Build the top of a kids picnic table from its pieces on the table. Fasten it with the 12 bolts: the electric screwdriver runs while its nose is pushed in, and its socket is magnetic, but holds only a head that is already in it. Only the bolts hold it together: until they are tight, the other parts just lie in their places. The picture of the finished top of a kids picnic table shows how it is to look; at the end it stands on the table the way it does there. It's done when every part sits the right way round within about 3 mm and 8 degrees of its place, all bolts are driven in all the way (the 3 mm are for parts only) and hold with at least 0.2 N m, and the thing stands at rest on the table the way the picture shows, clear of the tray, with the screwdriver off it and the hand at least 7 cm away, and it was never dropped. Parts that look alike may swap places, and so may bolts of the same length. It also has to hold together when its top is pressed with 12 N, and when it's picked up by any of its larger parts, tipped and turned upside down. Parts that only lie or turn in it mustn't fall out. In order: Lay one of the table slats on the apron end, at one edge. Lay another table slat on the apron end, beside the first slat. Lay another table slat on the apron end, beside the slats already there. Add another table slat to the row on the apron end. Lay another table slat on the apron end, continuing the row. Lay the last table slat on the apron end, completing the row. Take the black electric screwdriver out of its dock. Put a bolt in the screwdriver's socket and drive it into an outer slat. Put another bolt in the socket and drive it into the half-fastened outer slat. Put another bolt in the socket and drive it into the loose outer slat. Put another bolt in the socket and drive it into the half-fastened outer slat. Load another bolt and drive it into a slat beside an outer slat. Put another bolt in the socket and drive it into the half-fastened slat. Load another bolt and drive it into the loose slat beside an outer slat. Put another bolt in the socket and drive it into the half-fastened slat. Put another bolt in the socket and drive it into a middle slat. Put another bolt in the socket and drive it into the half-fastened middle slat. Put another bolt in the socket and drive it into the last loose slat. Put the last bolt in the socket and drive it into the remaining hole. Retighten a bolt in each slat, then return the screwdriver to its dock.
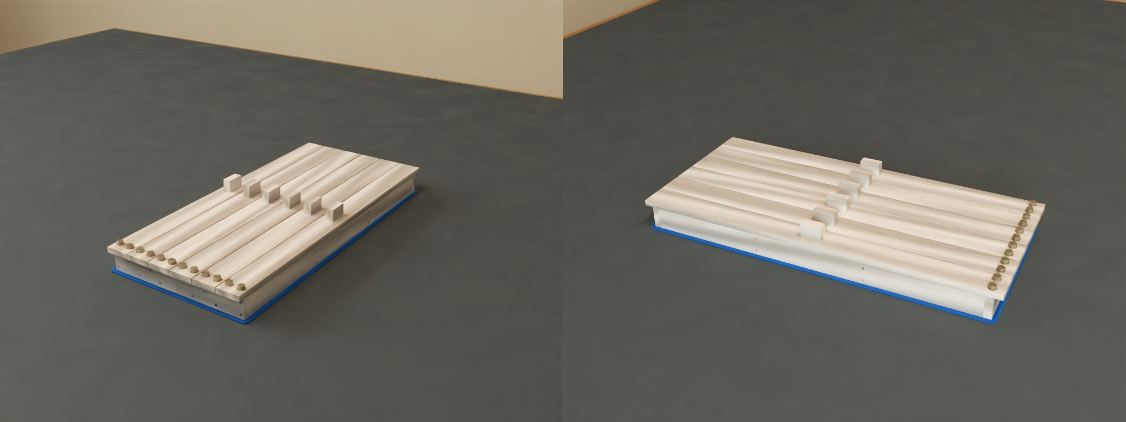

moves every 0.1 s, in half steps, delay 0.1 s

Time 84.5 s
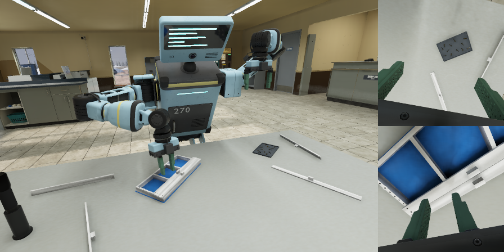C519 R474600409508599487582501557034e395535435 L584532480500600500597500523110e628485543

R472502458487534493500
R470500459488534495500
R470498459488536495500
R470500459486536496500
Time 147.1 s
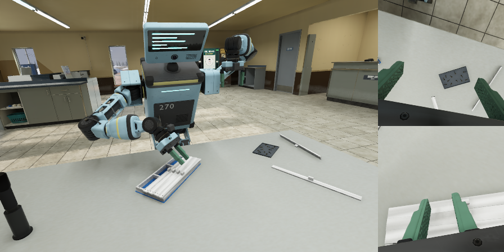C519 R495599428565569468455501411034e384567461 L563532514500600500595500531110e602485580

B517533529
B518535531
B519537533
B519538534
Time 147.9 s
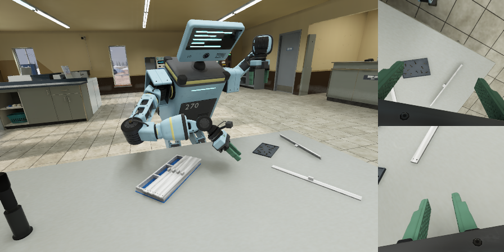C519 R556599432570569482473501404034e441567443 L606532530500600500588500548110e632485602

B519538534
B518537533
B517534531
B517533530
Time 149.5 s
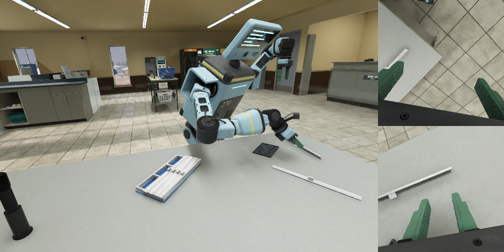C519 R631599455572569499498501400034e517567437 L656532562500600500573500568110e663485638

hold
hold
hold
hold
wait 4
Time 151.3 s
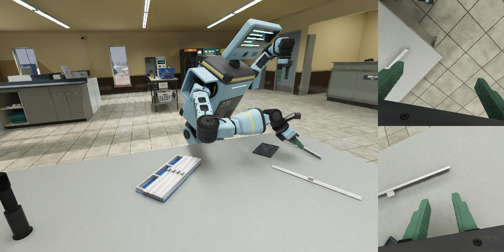C519 R631599453570571502501501400034e517565437 L656532562500600500573500568110e663485638

R488498454498478524500
R486498451497474527500
R486500451496474525500
R485498449494474526500
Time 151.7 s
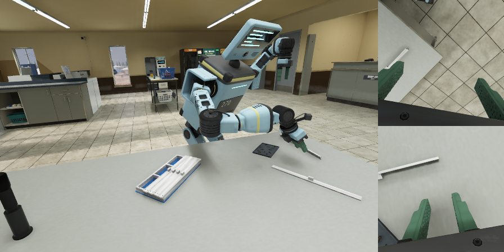C519 R628599443555583511518501402034e520558434 L656532562500600500573500568110e663485638

R485498449492474527500
R486496446491476525500
R486498446491476525500
R486498446489474525500
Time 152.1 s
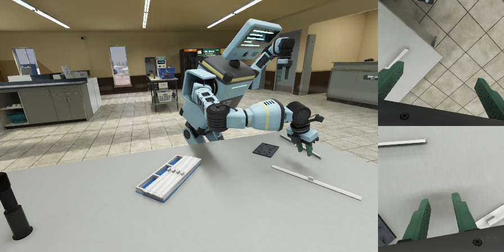C519 R625598431535592515536501407034e528552433 L656532562500600500573500568110e663485638

R486498446486474524500
R485498444486476524500
R484498443486476524500
R485500442485476522500
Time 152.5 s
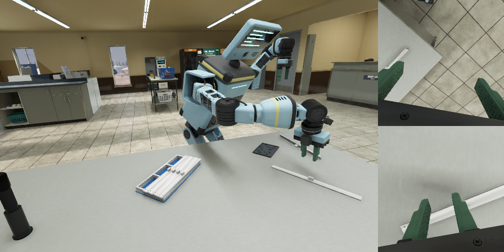C519 R622598420516598511553501415034e537547434 L656532562500600500573500568110e663485638

R487514448484478520500
R489532456487480517500
R493538472490488510500
R498532488
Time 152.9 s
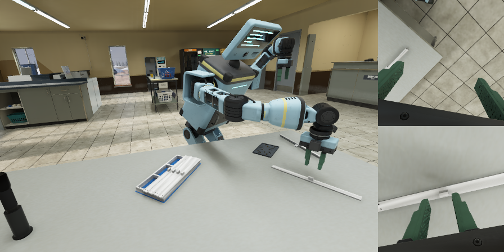C519 R619602409501600503566502425034e547544437 L656532562500600500573500568110e663485638

R500518496498498501500
R500506500
hold
hold
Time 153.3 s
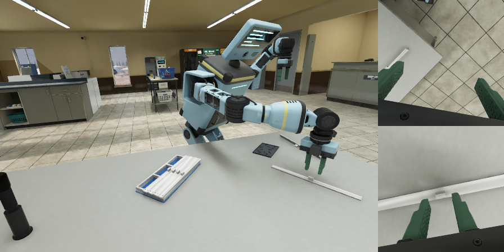C519 R619605408500600502567501426034e548546438 L656532562500600500573500568110e663485638

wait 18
R499504498
R499514498
R499526498
R497530499
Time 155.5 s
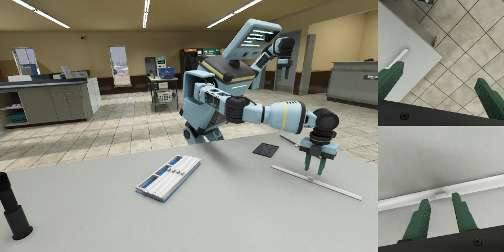C519 R619607408500600502567501426034e548546438 L656532562500600500573500568110e663485638

R497528499
R497522499
R500516500500502500500
R500512500
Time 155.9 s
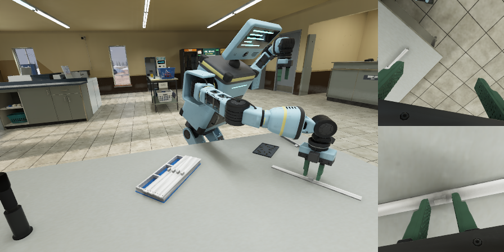C519 R618612408500600502567501426034e548549439 L656532562500600500573500568110e663485638

R500508500
R500504500
hold
R500500500500500500466
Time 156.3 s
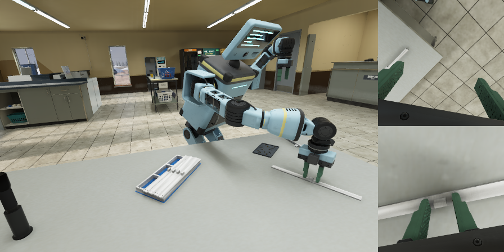C519 R619614408500600502566501425034e549550439 L656532562500600500573500568110e663485638

hold
hold
hold
hold
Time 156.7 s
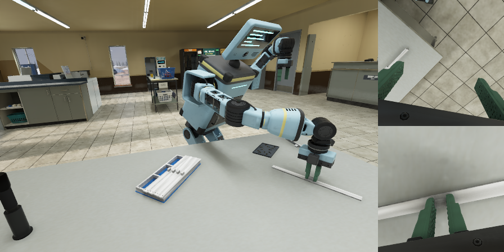C519 R619614408500600502566501425017e549550439 L656532562500600500573500568110e663485638

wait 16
R500494500
R500484500
R494466501500504500500
R486446503500512500500
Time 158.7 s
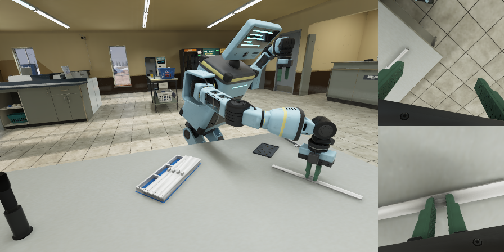C519 R619613408500600502566501425017e548549439 L656532562500600500573500568110e663485638

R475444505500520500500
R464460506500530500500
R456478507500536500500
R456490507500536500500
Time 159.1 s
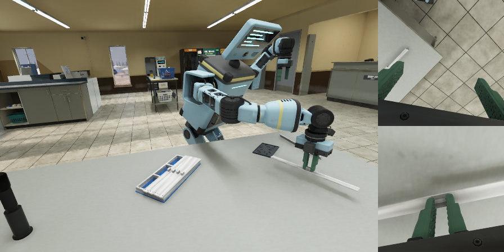C519 R613602409500600501554501416017e541545435 L656532562500600500573500568110e663485638

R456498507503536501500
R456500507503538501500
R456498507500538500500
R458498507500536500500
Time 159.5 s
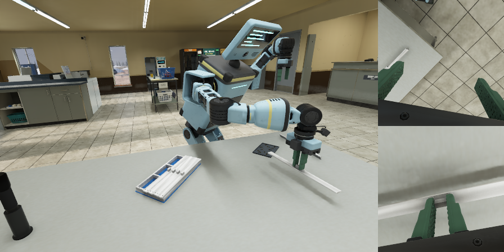C519 R604601410500600501529501404018e529545432 L656532562500600500573500568110e663485638

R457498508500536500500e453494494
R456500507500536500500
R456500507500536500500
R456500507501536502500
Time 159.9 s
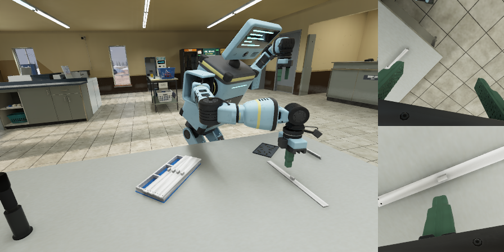C519 R594601412501600500501500400000e519545431 L656532562500600500573500568110e663485638

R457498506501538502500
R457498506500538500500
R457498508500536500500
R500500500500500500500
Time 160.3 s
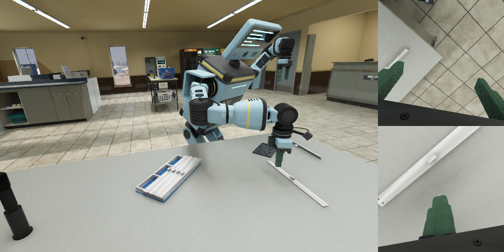C519 R585600413501600500473500404000e509545431 L656532562500600500573500568110e663485638

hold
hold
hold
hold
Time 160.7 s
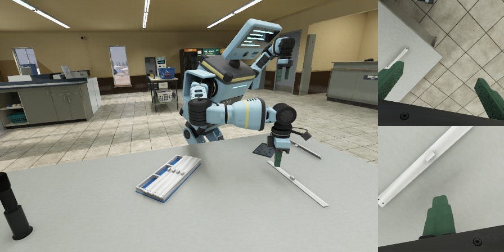C519 R585601413501600500473500404000e509545431 L656532562500600500573500568110e663485638

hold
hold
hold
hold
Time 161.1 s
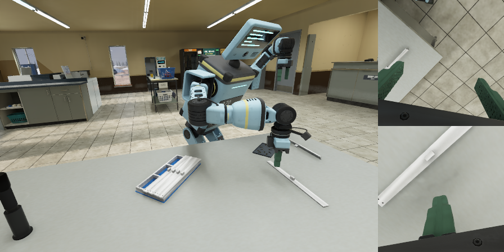C519 R585600413501600500473500404000e509545431 L656532562500600500573500568110e663485638

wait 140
R500500500500500500514
R504500500500498500506
R508498498500492500510
R518496495500484500500
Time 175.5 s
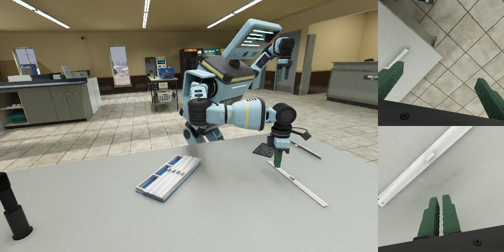C519 R585600413501600500474501403013e509545431 L656532562500600500573500568110e663485638

R527494494500478500509
R536492494500472500500
R539490492500468500509
R539492492500466500500
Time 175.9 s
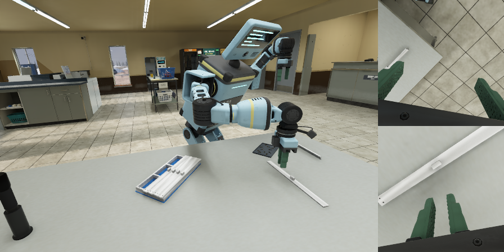C519 R590599412501600501489501401019e515545431 L656532562500600500573500568110e663485638

R536498491498468501505
R532514491498472501500
R528530493500476500500
R519536496500484500500
